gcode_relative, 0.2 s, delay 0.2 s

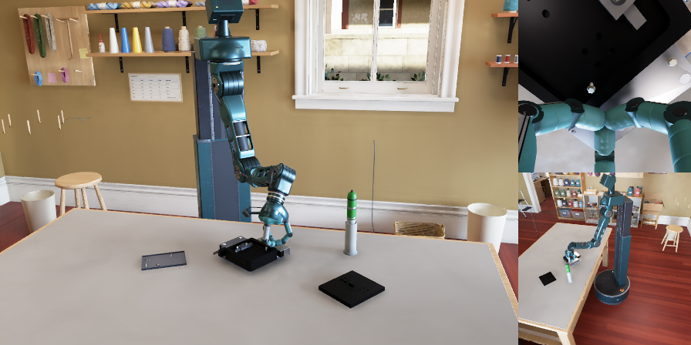R 515 46 807, -1 0 -100, -68 74 0, 1, tips 0 -8 136, 7 4 136, -8 5 136. Base. Camera 1950 -385 1548, -92 25 -30, 27 96 -3

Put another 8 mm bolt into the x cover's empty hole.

G91 G1 X0.1 Y0.0 Z-0.4 A0.0 B0.0 C0.0 S0.0
